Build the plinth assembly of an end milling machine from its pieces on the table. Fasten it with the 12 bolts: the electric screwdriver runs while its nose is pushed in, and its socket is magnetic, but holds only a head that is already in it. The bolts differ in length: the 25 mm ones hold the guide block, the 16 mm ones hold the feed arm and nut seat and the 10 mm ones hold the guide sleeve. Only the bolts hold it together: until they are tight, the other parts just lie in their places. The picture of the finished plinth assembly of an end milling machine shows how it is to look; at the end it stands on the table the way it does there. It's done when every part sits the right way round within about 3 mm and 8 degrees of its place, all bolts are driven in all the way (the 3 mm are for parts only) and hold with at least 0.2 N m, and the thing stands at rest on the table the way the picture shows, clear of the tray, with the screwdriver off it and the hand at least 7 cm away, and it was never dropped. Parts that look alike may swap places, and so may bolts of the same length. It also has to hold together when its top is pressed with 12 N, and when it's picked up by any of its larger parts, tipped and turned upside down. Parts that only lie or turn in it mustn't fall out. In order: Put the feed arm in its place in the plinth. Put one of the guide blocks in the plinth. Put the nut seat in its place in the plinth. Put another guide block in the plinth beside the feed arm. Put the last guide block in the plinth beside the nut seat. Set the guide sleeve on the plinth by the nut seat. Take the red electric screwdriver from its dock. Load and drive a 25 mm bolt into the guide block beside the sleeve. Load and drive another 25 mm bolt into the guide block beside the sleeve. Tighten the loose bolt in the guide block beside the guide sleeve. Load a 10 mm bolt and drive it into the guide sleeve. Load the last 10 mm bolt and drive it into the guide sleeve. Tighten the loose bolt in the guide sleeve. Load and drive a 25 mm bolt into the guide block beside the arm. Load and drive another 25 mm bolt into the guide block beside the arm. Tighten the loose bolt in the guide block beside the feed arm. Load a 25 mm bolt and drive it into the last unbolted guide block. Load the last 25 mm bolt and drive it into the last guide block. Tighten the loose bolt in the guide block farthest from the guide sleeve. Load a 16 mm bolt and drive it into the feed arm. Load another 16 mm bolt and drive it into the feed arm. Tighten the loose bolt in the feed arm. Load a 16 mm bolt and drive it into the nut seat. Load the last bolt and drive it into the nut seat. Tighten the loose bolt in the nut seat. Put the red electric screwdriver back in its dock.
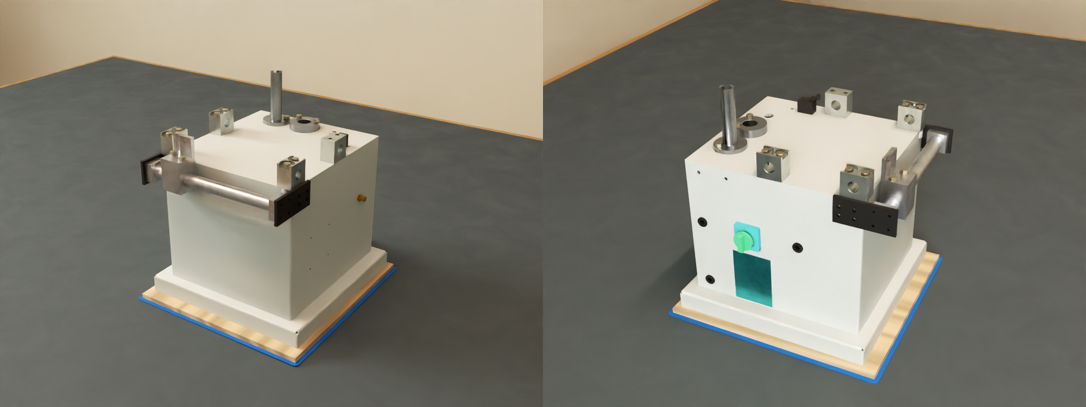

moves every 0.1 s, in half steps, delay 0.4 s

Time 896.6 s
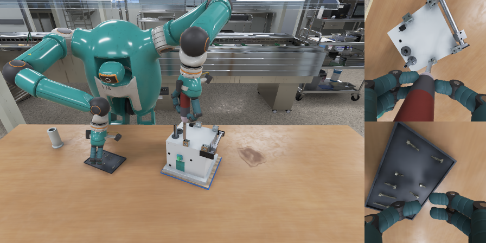C533 R415648402482597486518490402010t500486629i512513631m488513630e357565423 L502587391492599512554514417021t500519628i512483630m488479630e532515453

R502506499
L500510500
hold
hold
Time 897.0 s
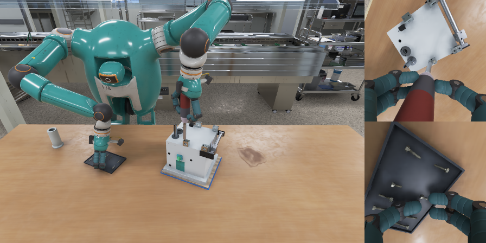C533 R416653402482597486518490402009t500486630i512513630m488513630e359568423 L502587391492599512554515417021t500519628i512483630m488479629e532515453

hold
hold
hold
hold
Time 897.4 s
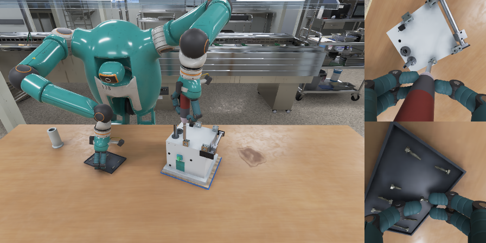C533 R416654402482597486518489402009t500486630i512513630m488513630e359568423 L502588391492599512554514417021t500519628i512483630m488479629e532515453

L503510501
R500500500
hold
hold
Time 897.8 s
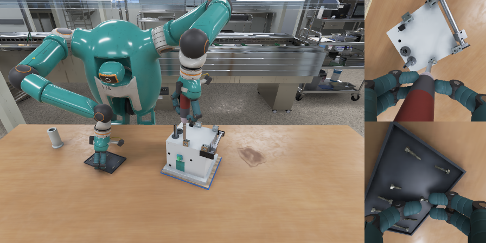C533 R416654402482597486518489402009t500486630i512513630m488513630e359568423 L502588391492599512554514417021t500519628i512483630m488479629e532515453

L502510499
hold
hold
L500508500
